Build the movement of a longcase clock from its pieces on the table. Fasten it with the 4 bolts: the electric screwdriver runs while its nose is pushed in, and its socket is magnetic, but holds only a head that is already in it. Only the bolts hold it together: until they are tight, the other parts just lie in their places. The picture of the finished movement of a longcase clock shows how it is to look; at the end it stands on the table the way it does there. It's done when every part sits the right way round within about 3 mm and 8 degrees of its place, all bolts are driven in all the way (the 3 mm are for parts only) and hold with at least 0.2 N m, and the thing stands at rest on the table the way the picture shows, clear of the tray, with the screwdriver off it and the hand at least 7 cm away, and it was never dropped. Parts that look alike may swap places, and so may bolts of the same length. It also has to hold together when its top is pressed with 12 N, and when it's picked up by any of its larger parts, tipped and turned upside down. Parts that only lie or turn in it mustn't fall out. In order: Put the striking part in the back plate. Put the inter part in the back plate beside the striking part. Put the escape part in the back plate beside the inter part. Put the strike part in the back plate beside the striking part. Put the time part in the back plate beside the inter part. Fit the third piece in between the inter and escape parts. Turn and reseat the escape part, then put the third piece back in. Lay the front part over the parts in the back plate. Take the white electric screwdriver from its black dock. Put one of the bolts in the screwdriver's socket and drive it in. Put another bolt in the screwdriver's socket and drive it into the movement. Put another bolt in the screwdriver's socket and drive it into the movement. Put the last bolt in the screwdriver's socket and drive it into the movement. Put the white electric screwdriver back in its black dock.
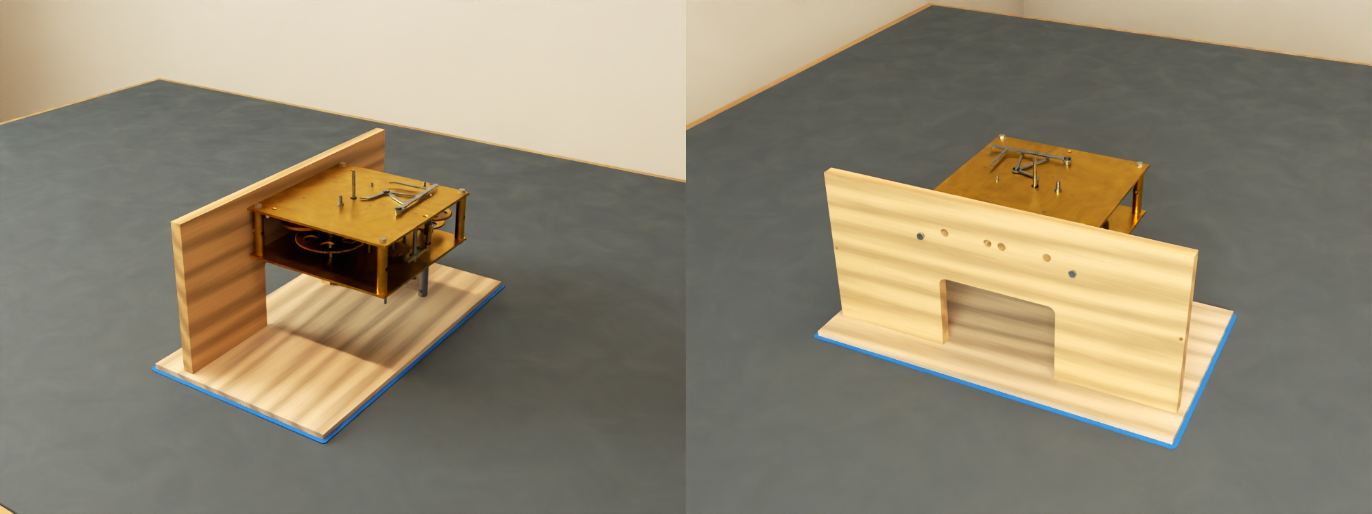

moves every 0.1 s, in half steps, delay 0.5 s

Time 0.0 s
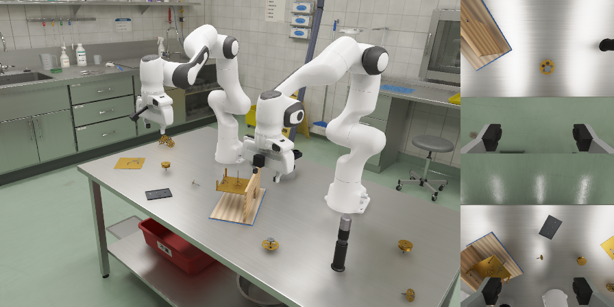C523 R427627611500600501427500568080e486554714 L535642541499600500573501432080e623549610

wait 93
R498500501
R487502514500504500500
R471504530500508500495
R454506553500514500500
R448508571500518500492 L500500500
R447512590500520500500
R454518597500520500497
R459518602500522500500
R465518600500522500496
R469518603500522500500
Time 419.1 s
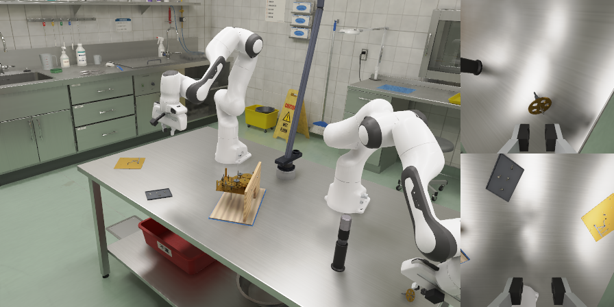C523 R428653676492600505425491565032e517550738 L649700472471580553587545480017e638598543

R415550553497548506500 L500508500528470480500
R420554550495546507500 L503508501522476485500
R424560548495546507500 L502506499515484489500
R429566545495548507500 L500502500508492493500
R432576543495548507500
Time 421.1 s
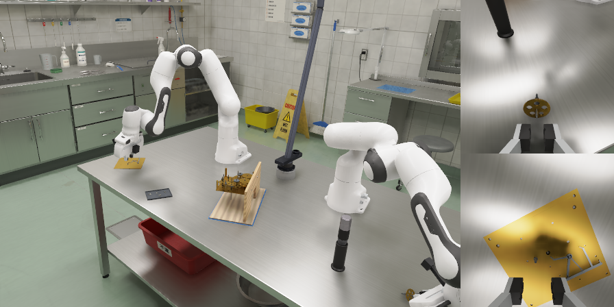C523 R370704711485599508542499591031e447570734 L649704471462563568587500549014e644623538

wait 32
L496508505
L491518512501498502500
L488522519501500502500
L489518518500502500495
L489508509497510499500
L492504502500520500494
L492500498500528500500
L492502498500532500500
L491500496500534500500
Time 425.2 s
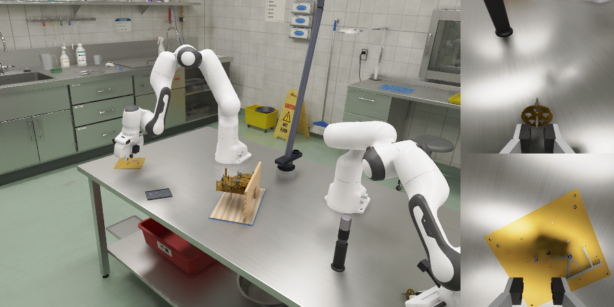C523 R370704711485599508542499591031e447570734 L647708474461562568587500549014e643621538

L492500498500534500500
L491500500502534499500
L490498499501534497500
L489502501501534497500
L491500500500532500500
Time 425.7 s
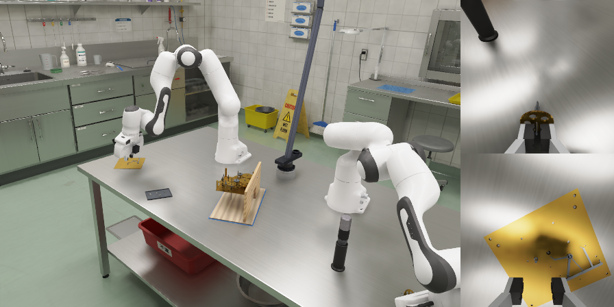C523 R370704711485599508542499591031e447570734 L645708474477563574596501529006e639623537

L493498499500528500500
L496500500500522500500
hold
L498500501
hold
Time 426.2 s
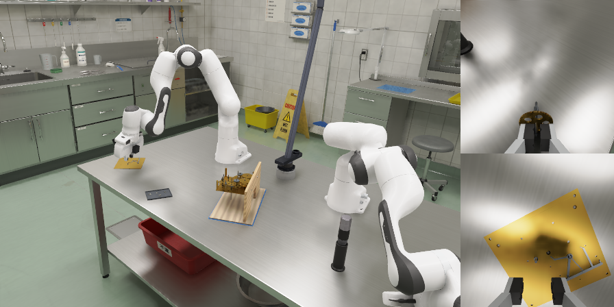C523 R370704711485599508542499591031e447570734 L643708474501563578600501498006e632626537

hold
hold
L500500500500500500494
hold
hold
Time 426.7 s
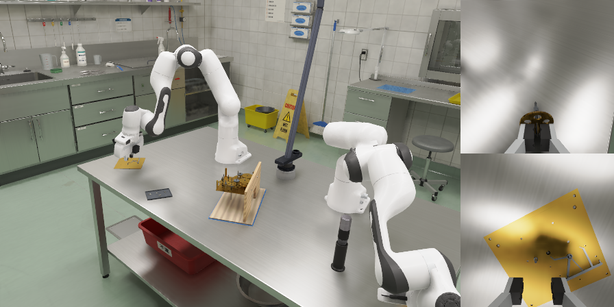C523 R370704712485599508542499591031e447570734 L642708474511563577599501486006e627624537

hold
hold
hold
hold
hold
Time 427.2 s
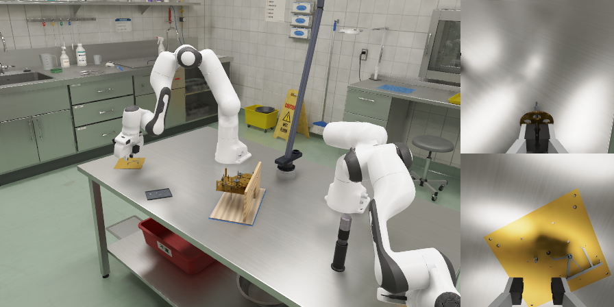C523 R370704711485599508542499591031e447570734 L642708474511563577599501486003e627624537

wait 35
L500498500
L500488500
L499472498500502500500
L495450496499504503500
L490432494498508508500
L479422491497516520500
L466420492498526529500e483442514
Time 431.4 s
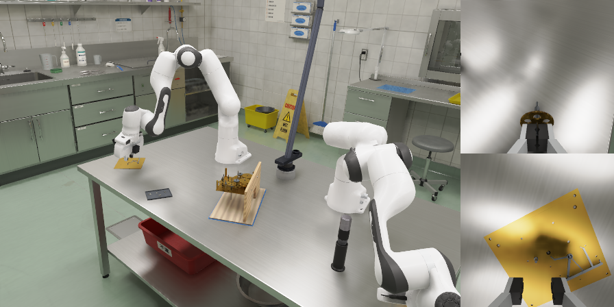C523 R370704711485599508542499591031e447570734 L642708474510563577599501486002e627624537

L459422493498532533500
L454420492497534536500
R500500500 L453418494496534537500
L449420499496536537500
L448420502497536536500
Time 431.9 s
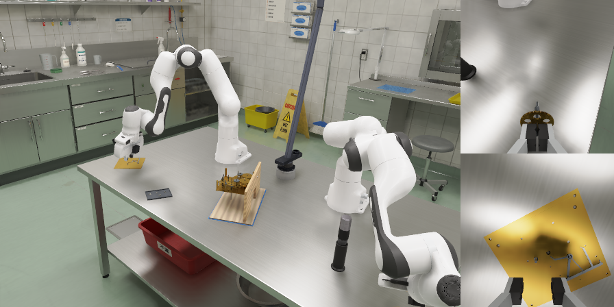C523 R370704711485599508542499591031e447570734 L640694472511565576597508479002e626614539

L446428505497536536500
L441430510496536534500
L439430514495538532500
L438432517497538531500
L438434517497538531500
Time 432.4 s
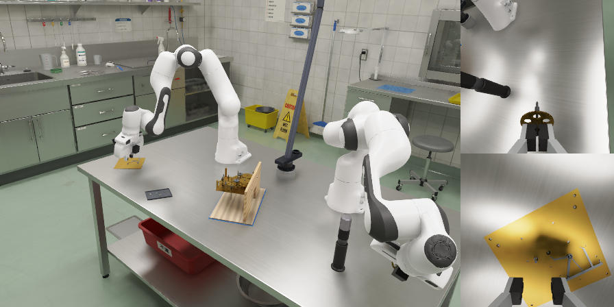C523 R370704711485599508542499591031e447570734 L628673471512571570578537450002e622598544

L437436522497540531500
L438440528497540531500
L436444534496540530500
L435448535496540530500
L431448537496542530500
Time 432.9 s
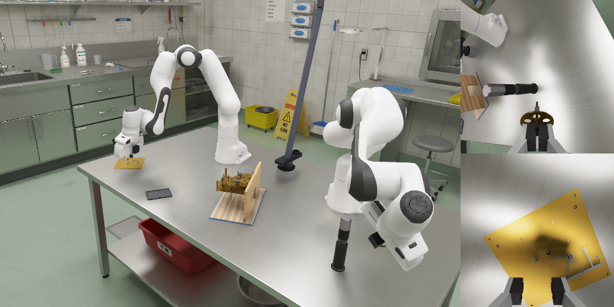C523 R370704711485599508542499591031e447570734 L612655474512576564541555427002e620584552

L431450541495542528500
L429454545497542527500
L431458548497542527500
L433464552496544525500
L432466555496544525500
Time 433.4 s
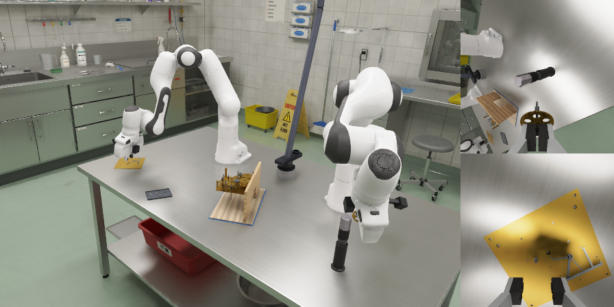C523 R370704711485599508542499591031e447570734 L595640481512581557495558418002e618572563

L430472558495544524500
L433476561497544523500
L434476562497546523500
L436480561497546523500
L437484563496546521500
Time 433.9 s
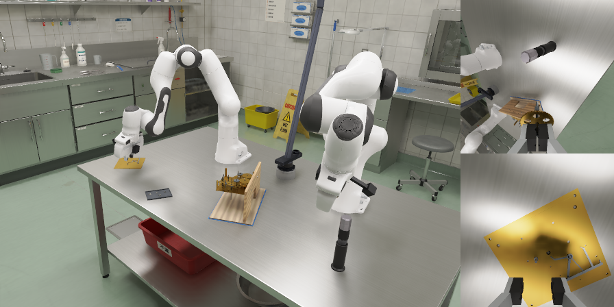C523 R370704711485599508542499591031e447570734 L577628493512586549449548428002e618563574

L437488568496546521500
L439492571496546518500
L442496572496546518500
L439500571496548518500
L441502570495548516500
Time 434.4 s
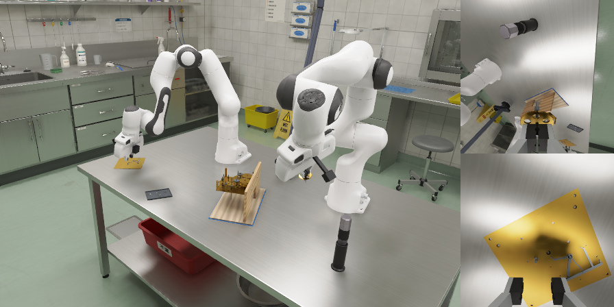C523 R370704711485599508542499591031e447570734 L559622509512590541415531457002e617557586

L442504572495548516500
L446506574495548516500
L449510577494548515500
L453512579495548512500
L452516578495550512500
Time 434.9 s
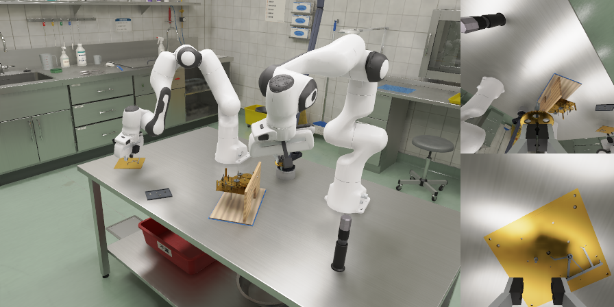C523 R370704711485599508542499591031e447570734 L543620528512594532401514497002e618553597

L451520576495550512500
L454524577495550512500
L457526579496548509500
L462528579496550509500
L465532580495550507500
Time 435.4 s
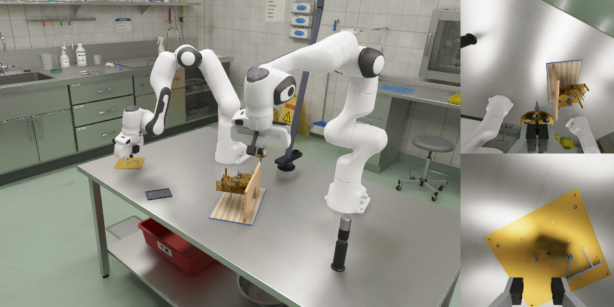C523 R370704711485599508542499591031e447570734 L528622548512597523409502541002e618551606

L467536580495550507500
L470540581495550507500
L475542578495550507500
L478544579496550505500
L481546575495550503500
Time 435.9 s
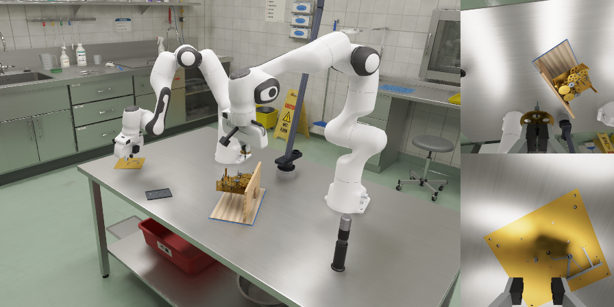C523 R370704711485599508542499591031e447570734 L517629568512598514438497578002e617550612

L485552575495550503500
L490554572495550503500
L494554575496552500500
L496558574496550500500
L500562573496550500500
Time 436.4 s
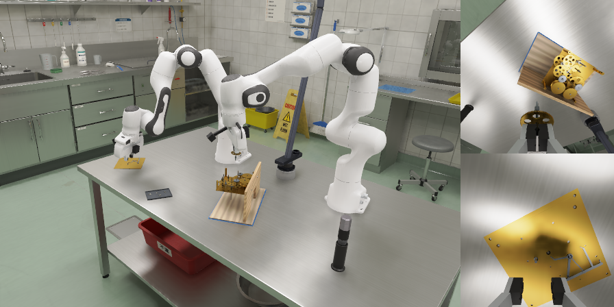C523 R370704711485599508542499591031e447570734 L509639589511599504480498598002e615550615

L504564564496546500500
L506560552496540498500
L506560536497528499500
L504560523499516498500
L501556511500508500500
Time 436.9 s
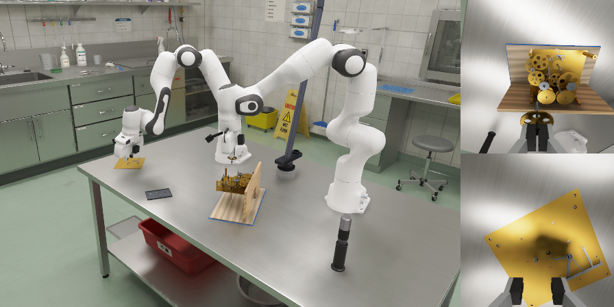C523 R370704711485599508542499591031e447570734 L506654609509599494528503596002e611552615

L500546500
L500526500
L500510500
L500500500
hold
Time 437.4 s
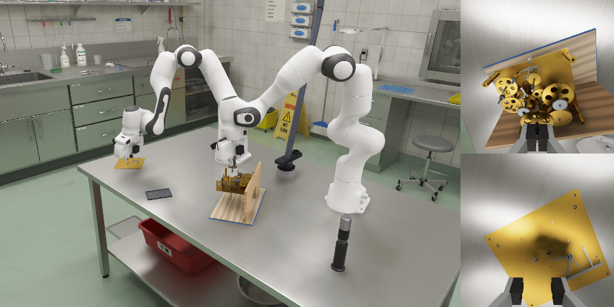C523 R370704711485599508542499591031e447570734 L508670622508599488556505582002e603555612

hold
hold
hold
hold
hold
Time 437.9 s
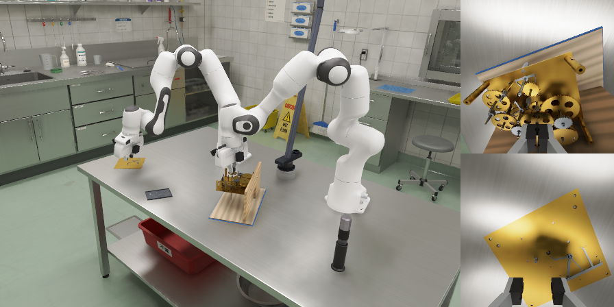C523 R370704711485599508542499591031e447570734 L508676622508599489557505582002e599557609

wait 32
L502500499500502500500
L503502501498508501500
L504506500497512499500
L505510502497510499500
L505514502500506500500
L504516500500504500500
L503514498
L500508500
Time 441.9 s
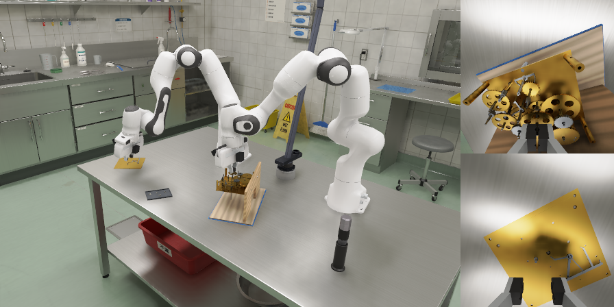C523 R370704711485599508542499591031e447570734 L508677622507599488561506579002e599557609

hold
hold
hold
hold
hold
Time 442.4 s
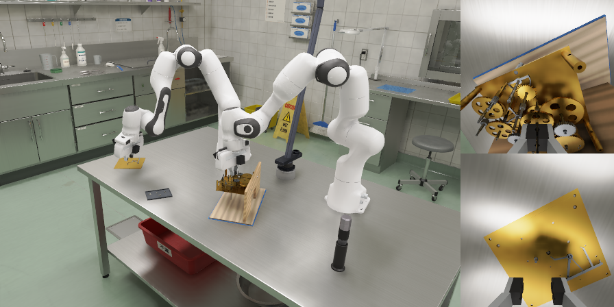C523 R370704711485599508542499591031e447570734 L509680622507599487564506577002e598557608

hold
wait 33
L500500500500502500500
L502502499
L502504499502502499500
L500506500
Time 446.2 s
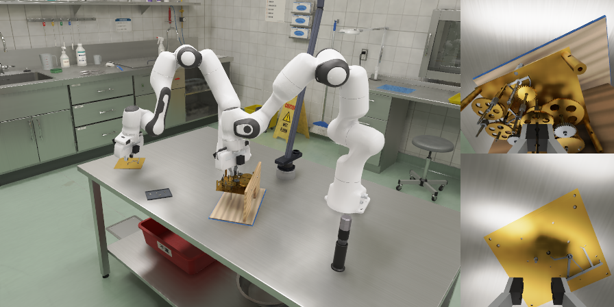C523 R370704711485599508542499591031e447570734 L509680622507599487564506577002e598558608

hold
hold
L499502498
hold
L502502499498500501500
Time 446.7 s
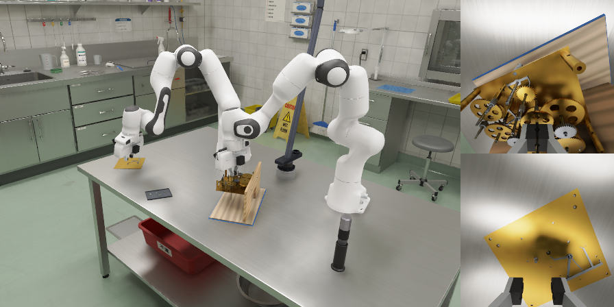C523 R370704711485599508542499591031e447570734 L509681622507599487565505576002e598558608

L502502499
L500502500497500499500
hold
L500502500501500497500
hold
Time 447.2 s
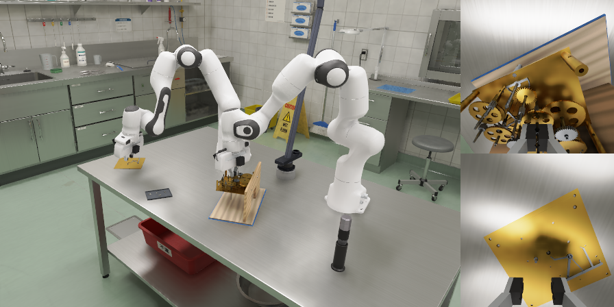C523 R370704711485599508542499591031e447570734 L509681622507599487565505576002e597558608

L500502500502500499500
L500500500503500501500
L500502500502500503500
L500502500500500504500
L500500500498500504500
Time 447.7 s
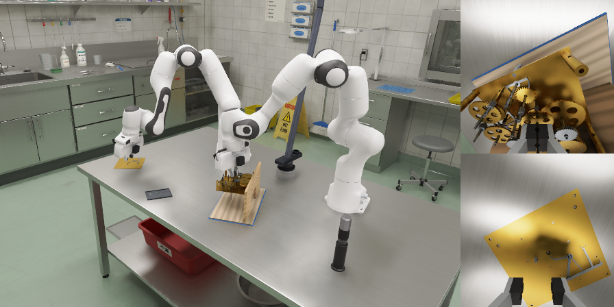C523 R370704711485599508542499591031e447570734 L509681622508599487565505576002e597558608

L500500500496500500500
hold
L499502498498500497500
hold
L500502500502500499500
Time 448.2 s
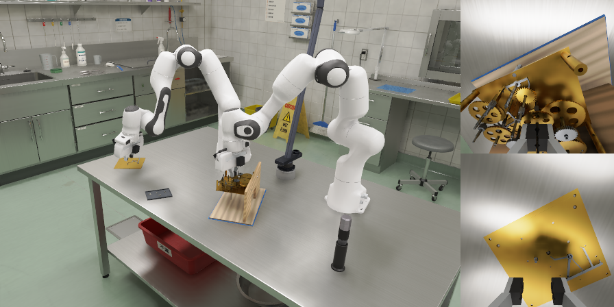C523 R370704711485599508542499591031e447570734 L509681622506599488565505576002e597558608

hold
hold
hold
hold
hold
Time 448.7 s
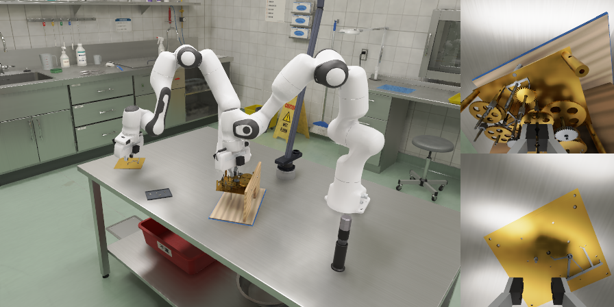C523 R370704711485599508542499591031e447570734 L509681622508599486565506576002e597558608

hold
Le500506475
hold
hold
hold
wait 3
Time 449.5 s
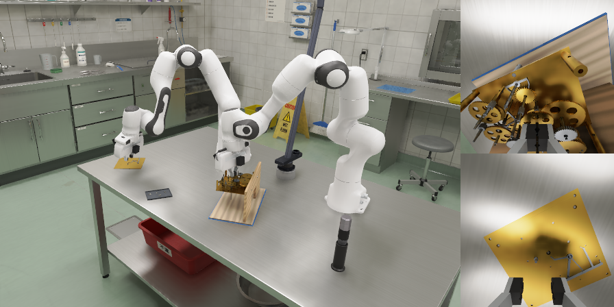C523 R370704711485599508542499591031e447570734 L509681622507599486565506576002e597558606

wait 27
L500498500501504497500
L499496498502506492500
L499498498501506493500
L500502500
hold
L500502500
hold
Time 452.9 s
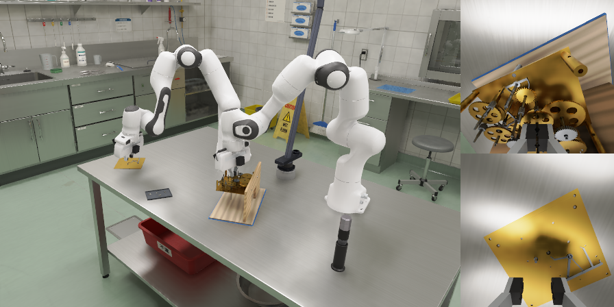C523 R370704711485599508542499591031e447570734 L509681622508599487566505575002e597559605

L500502500
hold
hold
hold
L500500500499500498500
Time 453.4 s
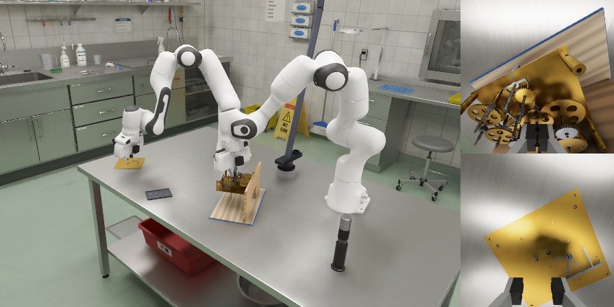C523 R370704711485599508542499591031e447570734 L509681622511599487568503573003e596559604

L500500500501500497500
hold
L500502500503500501500
hold
L500502500502500503500
L500502500500500504500
L500502500498500504500
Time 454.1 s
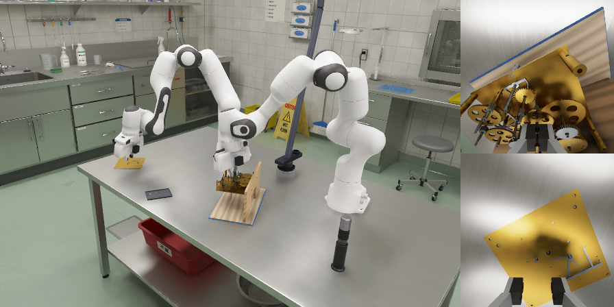C523 R370704711485599508542499591031e447570734 L509681622512598487568502573003e595560604

L500500500496500500500
L500500500496500498500
L500502500497500495500
L500502500501500497500
L500502500504500500500
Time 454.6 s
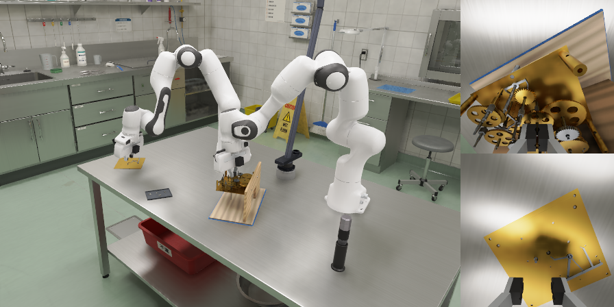C523 R370704711485599508542499591031e447570734 L509682622510599488568503573003e596559604

hold
hold
hold
hold
hold
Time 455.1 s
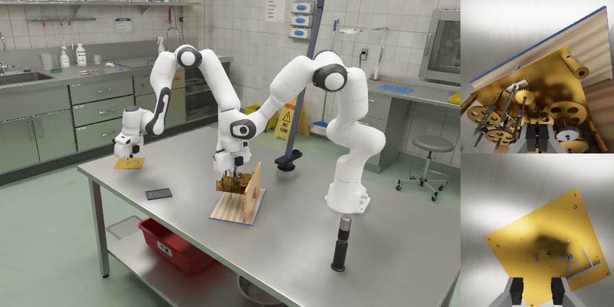C523 R370704711485599508542499591031e447570734 L509682622511598486568503573003e595560604

hold
Le498506476
hold
hold
hold
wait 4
